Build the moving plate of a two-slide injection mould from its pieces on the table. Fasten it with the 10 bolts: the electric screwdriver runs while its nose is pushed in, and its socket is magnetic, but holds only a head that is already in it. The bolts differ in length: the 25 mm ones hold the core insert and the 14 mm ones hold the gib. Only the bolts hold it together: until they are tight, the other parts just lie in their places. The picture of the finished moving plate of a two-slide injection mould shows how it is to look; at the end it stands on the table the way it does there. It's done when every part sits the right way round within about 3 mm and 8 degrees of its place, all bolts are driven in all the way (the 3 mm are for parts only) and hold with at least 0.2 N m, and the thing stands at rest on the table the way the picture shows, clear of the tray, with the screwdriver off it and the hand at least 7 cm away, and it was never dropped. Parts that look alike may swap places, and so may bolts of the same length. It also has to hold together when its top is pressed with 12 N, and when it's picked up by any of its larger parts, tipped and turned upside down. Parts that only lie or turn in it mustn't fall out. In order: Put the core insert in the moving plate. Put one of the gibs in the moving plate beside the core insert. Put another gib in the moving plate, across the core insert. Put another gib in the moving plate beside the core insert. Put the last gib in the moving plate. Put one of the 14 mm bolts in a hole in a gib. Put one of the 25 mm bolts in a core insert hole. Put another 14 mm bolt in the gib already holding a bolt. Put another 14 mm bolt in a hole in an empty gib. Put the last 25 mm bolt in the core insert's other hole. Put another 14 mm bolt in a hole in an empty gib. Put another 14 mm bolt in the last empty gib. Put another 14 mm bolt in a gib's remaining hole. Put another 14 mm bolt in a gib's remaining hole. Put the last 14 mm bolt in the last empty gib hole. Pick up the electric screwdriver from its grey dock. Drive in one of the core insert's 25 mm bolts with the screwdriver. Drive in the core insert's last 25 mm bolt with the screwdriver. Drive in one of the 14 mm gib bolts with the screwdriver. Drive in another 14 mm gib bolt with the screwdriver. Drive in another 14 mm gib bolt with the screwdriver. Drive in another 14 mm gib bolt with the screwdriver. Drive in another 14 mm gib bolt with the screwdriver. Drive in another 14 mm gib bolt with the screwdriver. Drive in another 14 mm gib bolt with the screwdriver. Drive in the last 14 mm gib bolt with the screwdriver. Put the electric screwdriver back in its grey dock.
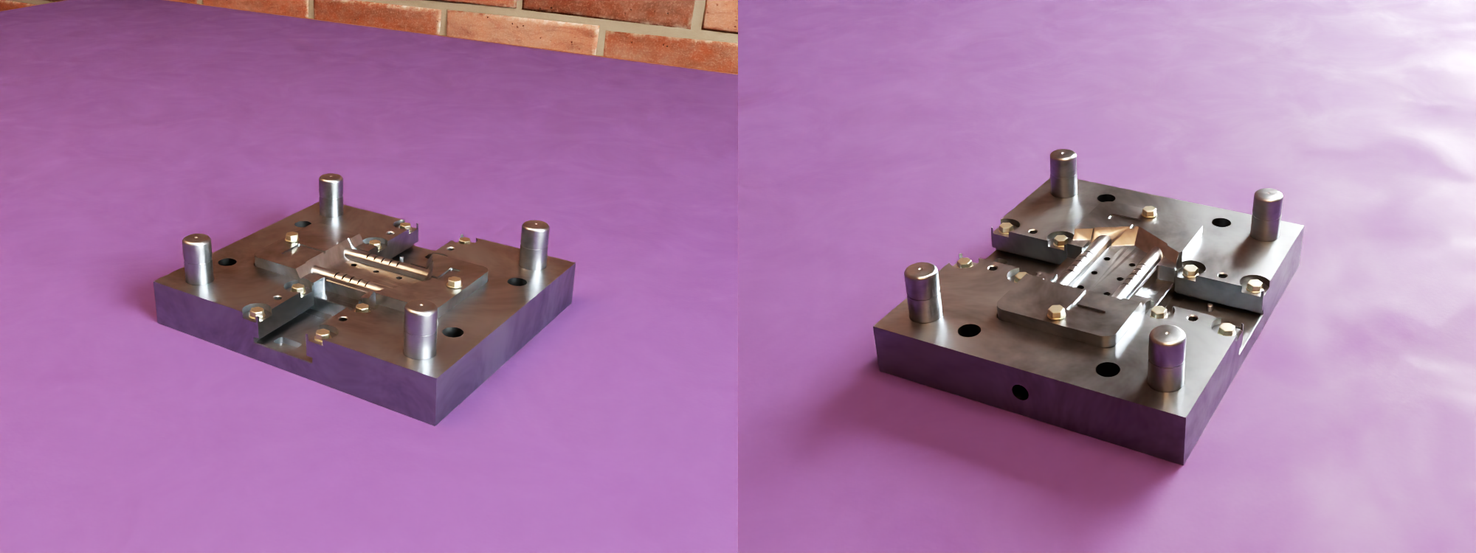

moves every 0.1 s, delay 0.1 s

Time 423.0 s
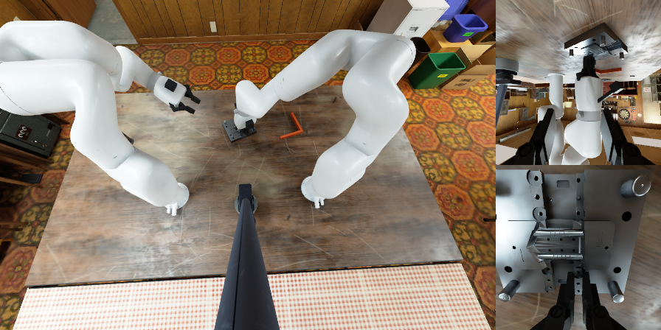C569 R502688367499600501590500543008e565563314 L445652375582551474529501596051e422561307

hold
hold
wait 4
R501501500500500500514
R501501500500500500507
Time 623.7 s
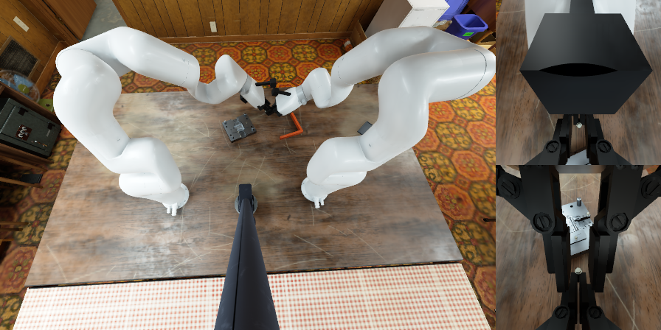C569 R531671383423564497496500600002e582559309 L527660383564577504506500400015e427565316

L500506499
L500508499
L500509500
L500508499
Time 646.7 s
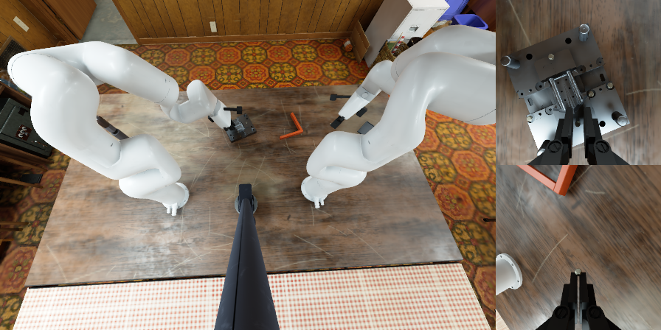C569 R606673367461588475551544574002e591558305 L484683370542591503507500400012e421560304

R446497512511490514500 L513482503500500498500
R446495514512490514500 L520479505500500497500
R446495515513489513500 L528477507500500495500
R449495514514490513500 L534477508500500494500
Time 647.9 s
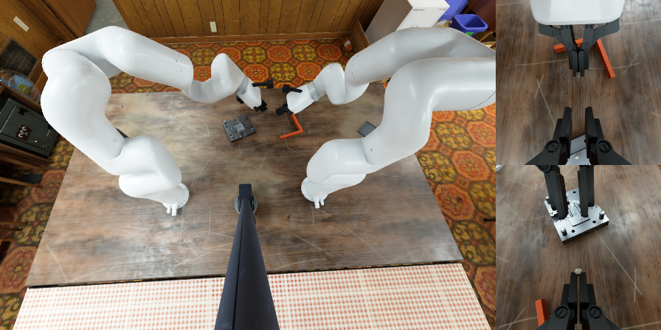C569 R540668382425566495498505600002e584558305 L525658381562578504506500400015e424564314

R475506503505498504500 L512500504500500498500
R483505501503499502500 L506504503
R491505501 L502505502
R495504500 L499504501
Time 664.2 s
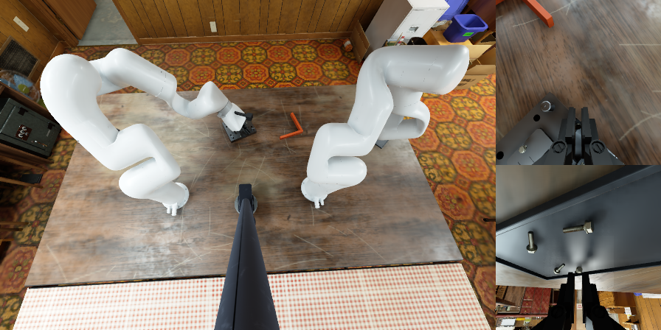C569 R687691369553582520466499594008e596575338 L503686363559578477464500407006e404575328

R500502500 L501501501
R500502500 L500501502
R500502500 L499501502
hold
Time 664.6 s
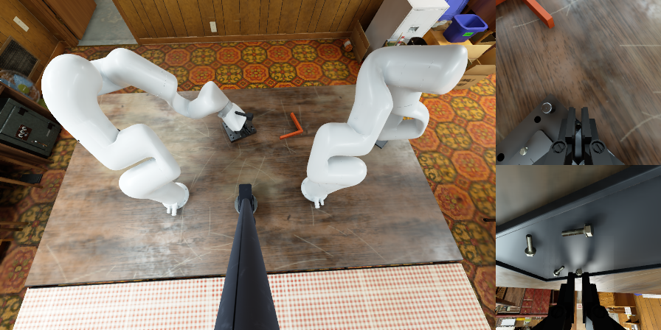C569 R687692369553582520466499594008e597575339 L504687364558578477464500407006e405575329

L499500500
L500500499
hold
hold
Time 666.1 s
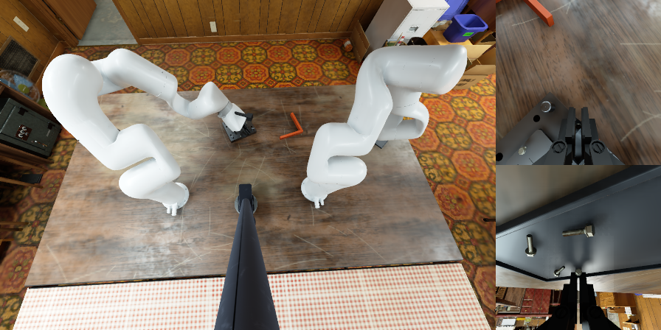C569 R686692369553582520465499594002e596575339 L503687363559578477464500407006e405575329

hold
hold
hold
hold
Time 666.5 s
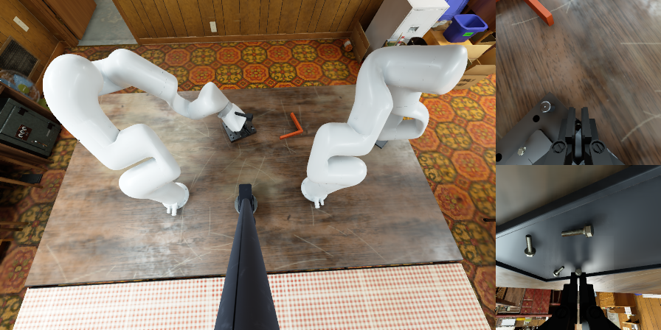C569 R687692369553582520466499594001e597575339 L503687363559578477464500407006e405576329

Re505497496 Le495504503
hold
hold
R499502499
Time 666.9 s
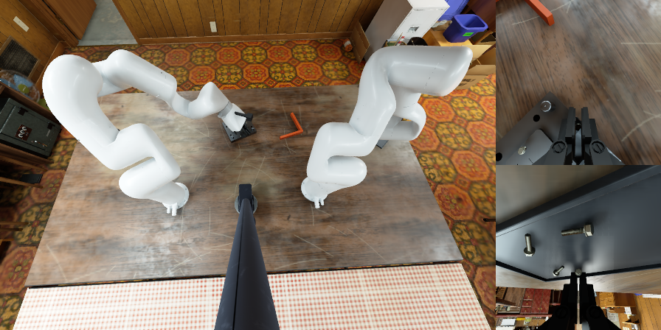C569 R687692369554582520466499594001e598574337 L503687363559578477464500407006e403576330

hold
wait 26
L500500500500500500515
R499500499 L500500500500500500506
R499497499
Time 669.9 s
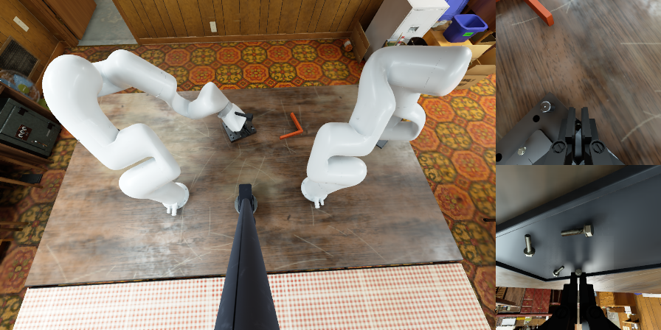C569 R687692370554582521466499594001e598574337 L503687363559578477464500407006e403576330

R499491500500500501500
R499485501500500501500
R494481503500500502500
R486481506499501504500
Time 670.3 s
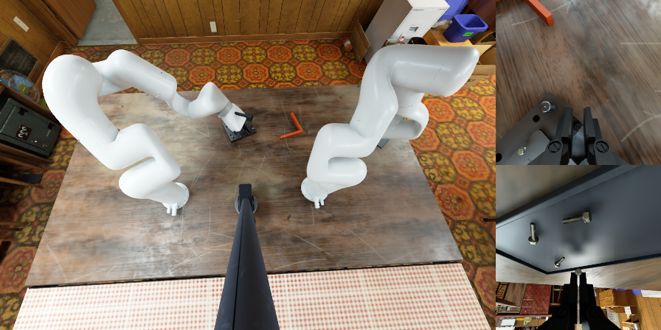C569 R686687369553583520465499594001e596569331 L503687363559578477464500407012e403576330

R478482510499501507500
R469486513499501511500
R461490516499502513500 L500499500
R455493519498502514500 L500496500
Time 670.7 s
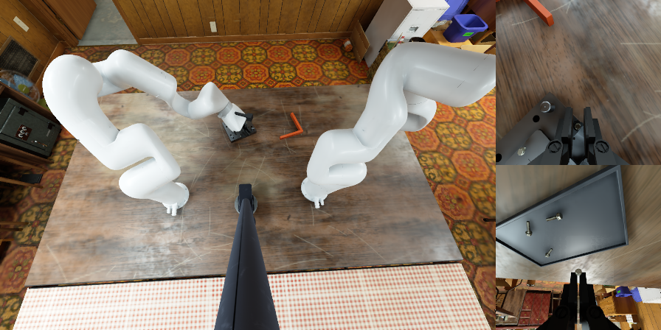C569 R675681374543588519467495594001e594561316 L503687363559578477464500407012e403576330

R450495521498502515500 L501494501
R449494522498502516500 L502493502
R448494522498502516500 L504491504500499500500
R451495520497502516500 L505489504500498500500
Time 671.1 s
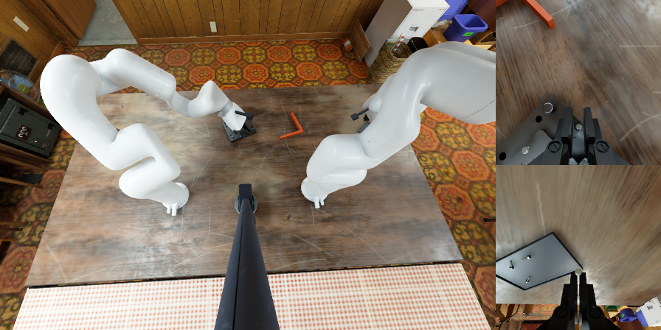C569 R657679382525595516471491595001e593559309 L504685364559578477464500407012e403576329

R451496519497502516500 L507488506500498500500
R450495520498502516500 L509488508500497500503
R450496518498502515500 L514486510500496500500
R450495516497502515500 L517485512500496501500
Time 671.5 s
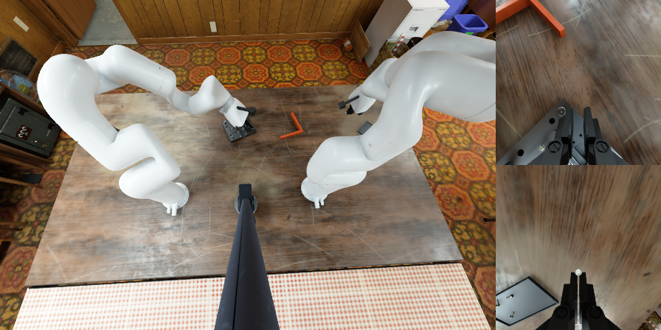C569 R633676391500599512477488597001e590559308 L507680367559578480468500405014e406573327

R450495511496502515500 L518484516501495501500
R450494506497502515500 L517485515500494500500
R449495501497502515500 L518485515500493500500
R447495497497502515500 L520483516500492500500
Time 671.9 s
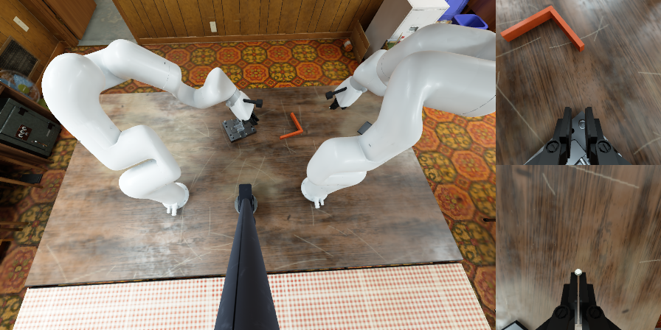C569 R611674395479597508482489598001e588558308 L515673373560578485476500403015e411572327

R448496494497502514500 L520482514500492500500
R447496491497502514500 L517482515501491499500
R446497490497502514500 L516482511501491499500
R447496491497502514500 L515482509500491499500
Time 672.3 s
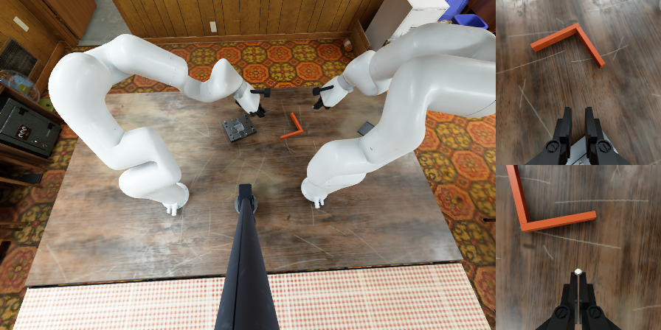C569 R588672392460591504488490599001e587558304 L523666379562578492488500401015e416571325

R448495491496502514500 L512483508500491499500
R448494491496502514500 L507487506500492499500
R449494491496502514500 L505491502500494499500
R448496490496501514500 L503493501500494499500
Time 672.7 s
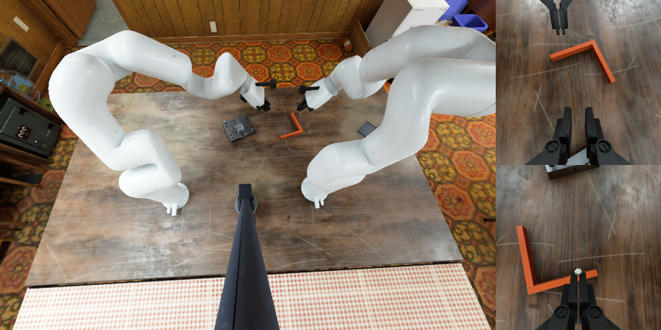C569 R565670388442582501492494599001e586557303 L527659382564577500500500400015e419569323

R450497491496501513500 L503495500500495499500
R451497492497501512500 L501498500500497500500
R457498494497502511500 L500501501500498500500
R464502495498501508500 L501503500
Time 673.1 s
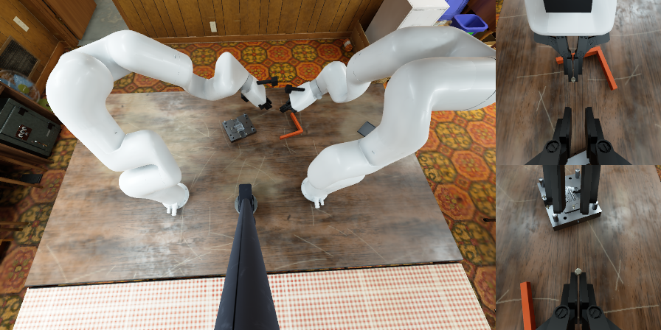C569 R544669384428570497494498600001e583558305 L528658382564577504506500400015e419568321

R473505497499501506500 L500504500
R479505497 L499504500
R488505499500501501500 L499503500
R492504499
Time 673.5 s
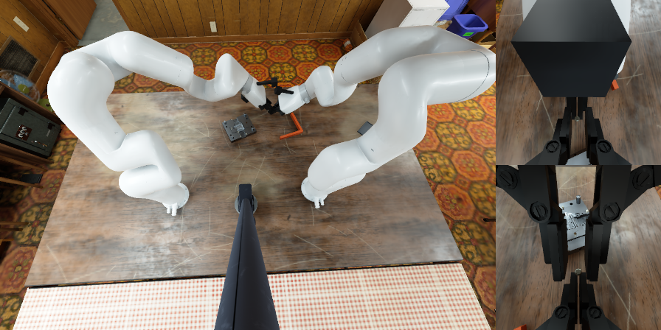C569 R533670383423564497496499600001e581558308 L528659382564576504506500400015e419568322

R497503500
L500501500
hold
hold
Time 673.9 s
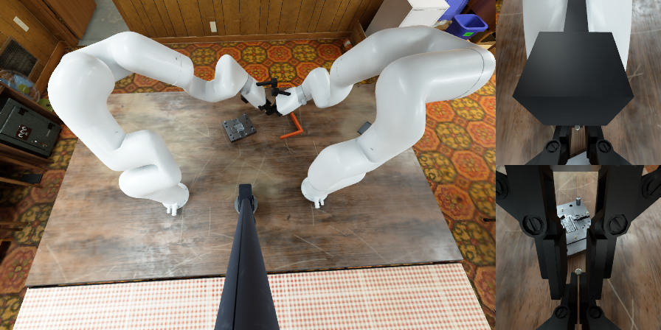C569 R531671383423564497496499600001e581559309 L528660382564576504506500400015e419568322

hold
hold
R500500500
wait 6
L499500500500500500496
L499502501
L499506501
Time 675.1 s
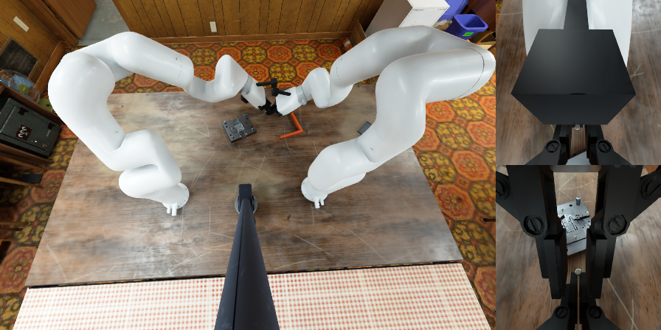C569 R532671383423564497496499600001e581559309 L528660382564576504506500400014e419568322

L499509500500500500507
L499509500
L499508500
L499507500
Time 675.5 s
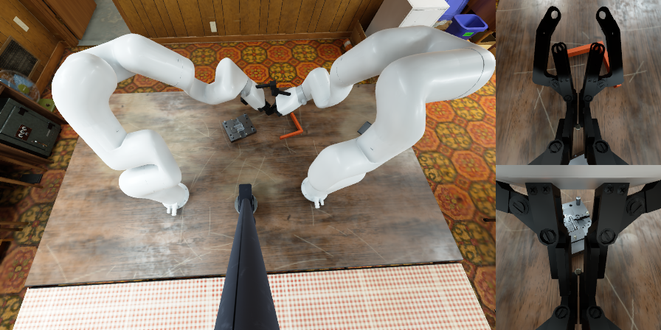C569 R531671383423564497496499600001e581559309 L527664383564576504506500400011e419570325

L500504500
L500502500
L500501501
L500502500
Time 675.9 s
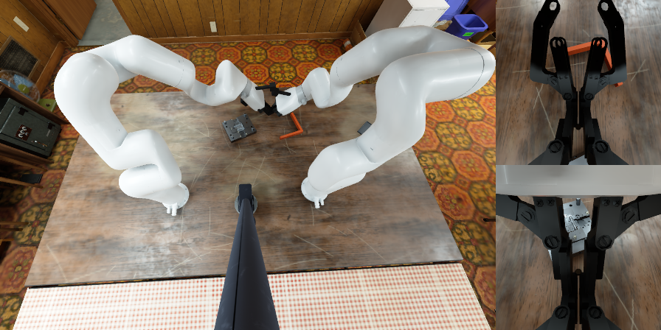C569 R532671383423564497496499600001e581559309 L527665383564576504506500400011e419570325

hold
L500501500
L499501500
L499502500
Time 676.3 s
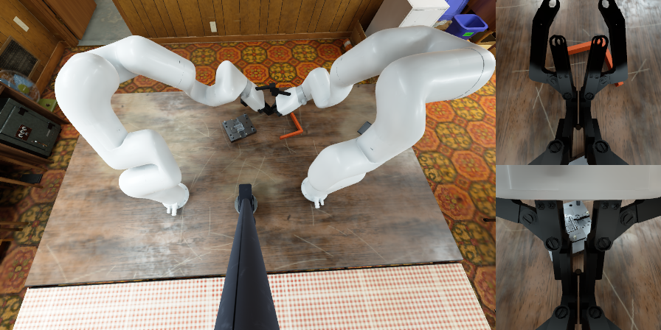C569 R532671383423564497496499600001e581559309 L527665383564576504506500400011e419571326

hold
L500501500500500500489
hold
hold
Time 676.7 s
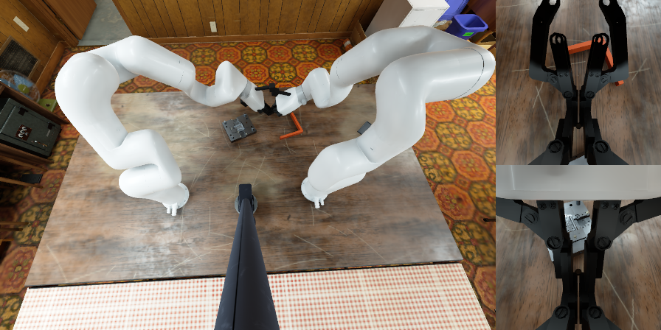C569 R532672383423564497496499600001e581559309 L527666383564576504506500400007e419571326

hold
hold
L501501500
hold
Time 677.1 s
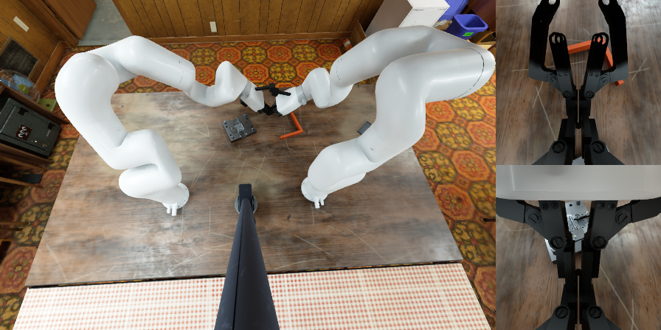C569 R532672383423564497496499600001e581559309 L527666383564576504506500400006e419571326

hold
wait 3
Le491506508
hold
hold
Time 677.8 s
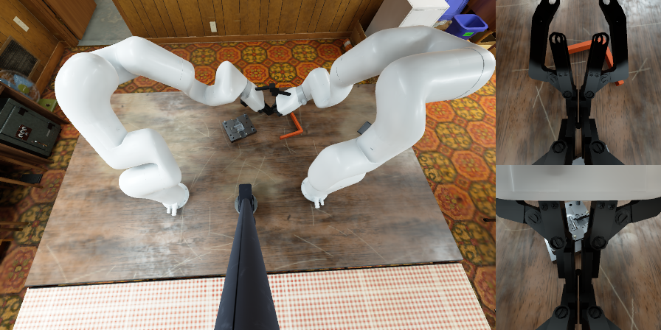C569 R532672383424564497496499600001e581559309 L527666383564577504506500400006e417572327

hold
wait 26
R500499500500499501514
R500499500500499501503
L500500500
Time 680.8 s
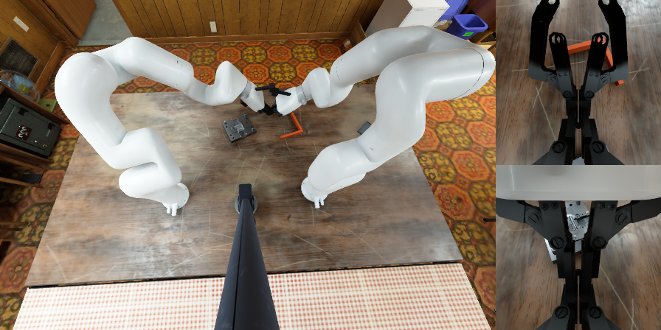C569 R532671383423564497495499600007e581559309 L527666383564577504506500400006e417572328

R500500500 L499499499
R503499499 L498498500
R507497499 L497496501
R513493501 L495495500
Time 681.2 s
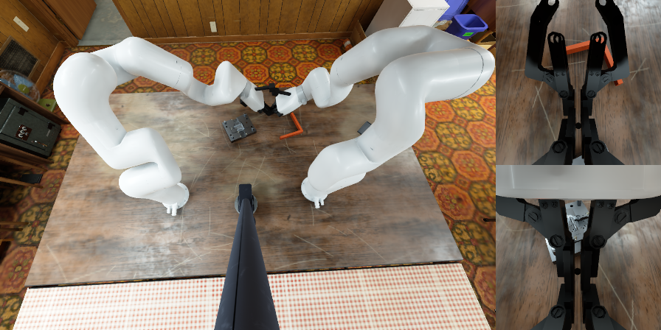C569 R532671383423564497495499600008e581559309 L527665382564576504506500400006e416572327

R516488502 L493496499499501500500
R524486502501499499500 L489499499497504501500
R529485502503497499500 L484503501495508502500
R536487503507494499510 L479508501493512502500
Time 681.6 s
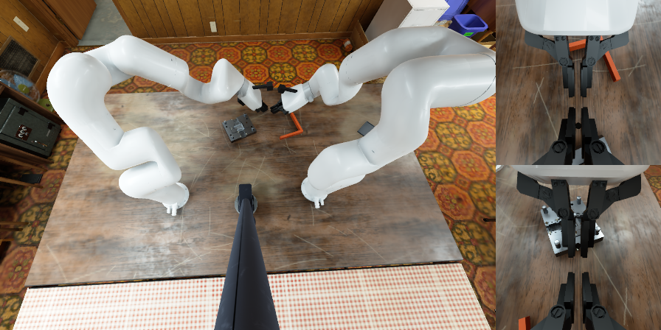C569 R541666383424564497494498600008e584558304 L522664382564577500503498400006e413572326

R542490504511491498500 L472513501492516502500
R545495504515488497500 L467516502493520501500
R548501506518484496500 L465517502495523499500
R552505507520482496500 L464518503497525497500
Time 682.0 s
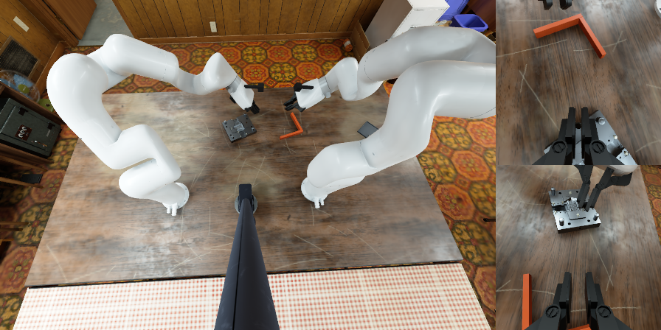C569 R558662385426567498479480596017e587557302 L511670383559577477478488403006e404579333

R552507507520480495500 L466517502501525494500
R551506508520480495500 L472516501503522493500
R553507509520480495500 L476516501504518493500
R555508508520479495500 L483515501504514494500
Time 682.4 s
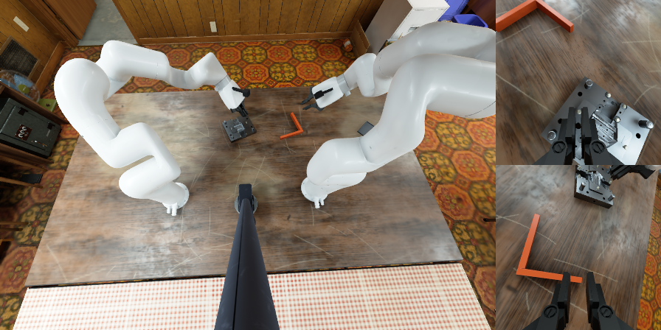C569 R581665389431573499452455575018e589559309 L498677383555573460446494416006e397588338

R555508508520479494500 L489515501503509496500
R555507507519479494500 L494512501501505498500
R553506505518478494500 L498509500
R551506502518477494500 L500506500
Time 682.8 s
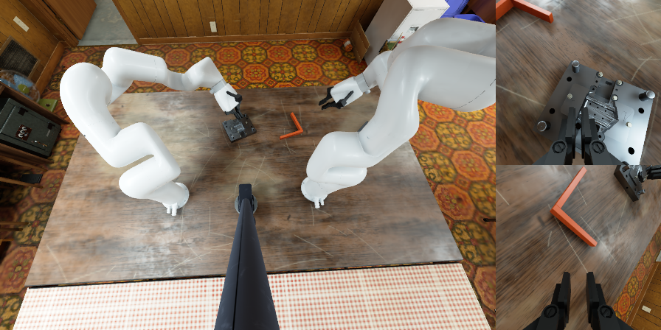C569 R605668392438578500428443540018e593562317 L493682384554572456436500423006e395592340

R549506498518477494500 L501504500
R550508493519476494500
R551509488519475493500
R549509483518475493500 L500500500
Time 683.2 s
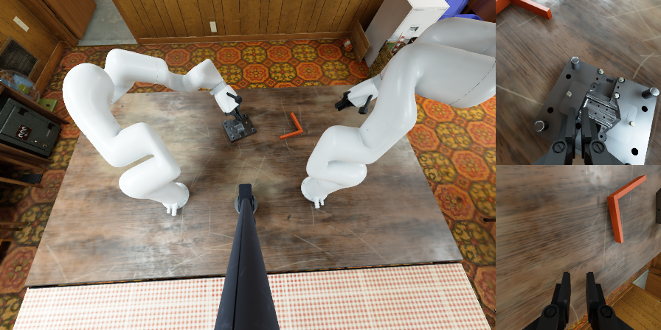C569 R626671390444583502417444497018e598564321 L493684384554572456437500423006e395593341

R548508480517474493500
R548509478517474493500
R547509477516473492500
R546509477516473492500
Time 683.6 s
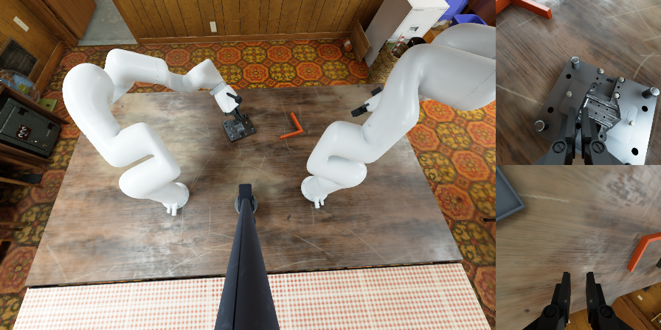C569 R647675381452588504422460452018e604566322 L493684384554572456437500423006e395593341

R546508478515473492500
R548509476514473492500
R545507479514472492500
R540509480512475492500
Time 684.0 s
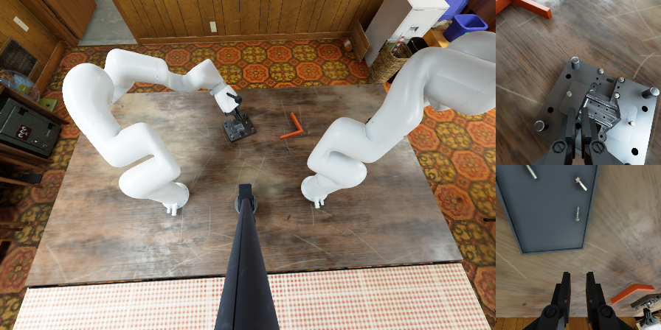C569 R667678371460592506446482418018e611569322 L493684384554572456437500423006e395593341

R534510483510479493500
R524510489507485495500
R517511492504490496500
R510509497502494498500
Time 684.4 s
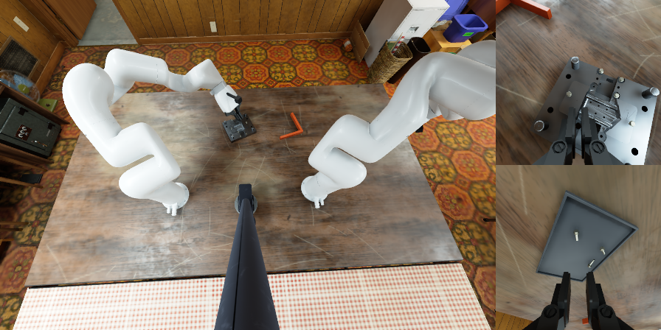C569 R680682365466594508470498405018e616572323 L493684384554572456437500423006e395593341

R504508498
R501506500e499502505
R500503501
R500502501
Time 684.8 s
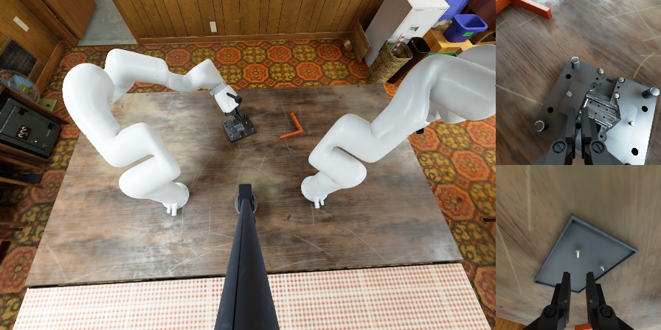C569 R682686364467594508474499404018e617573325 L493684384554572456437500423006e395593341

hold
hold
hold
hold
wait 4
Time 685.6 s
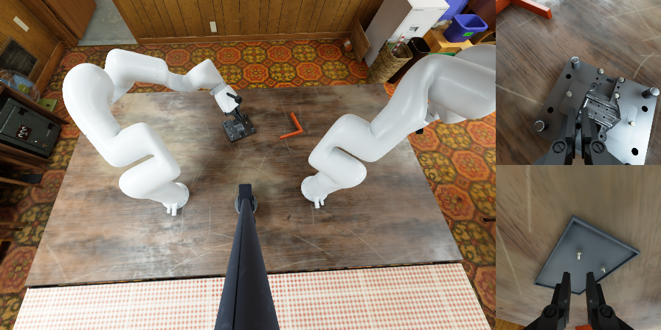C569 R682686364467594508473499404018e617573325 L493684384554572456437500423006e395593341

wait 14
R500501500500500500491 L500501500
R500503500 L500502500
R500505500 L501504500
R501506499 L501505500
R501507499 L500505500
